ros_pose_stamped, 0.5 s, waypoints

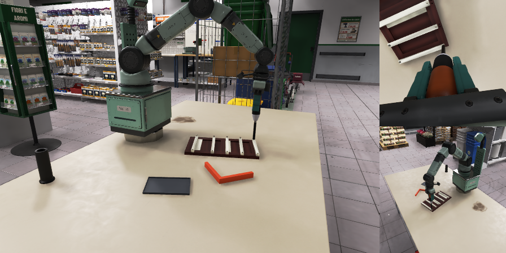R 524 132 178, -6 0 -100, -12 99 1, 36. Camera 700 -980 450, -39 86 -32, 91 41 0
pose: {position: {x: 0.5243, y: 0.1322, z: 0.1780}, orientation: {x: 0.059, y: -0.998, z: -0.001, w: 0.028}}
gripper: {position: 0.0361}

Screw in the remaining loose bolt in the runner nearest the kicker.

pose: {position: {x: 0.4995, y: 0.1223, z: 0.1778}, orientation: {x: 0.060, y: -0.997, z: -0.024, w: -0.049}}
gripper: {position: 0.0014}
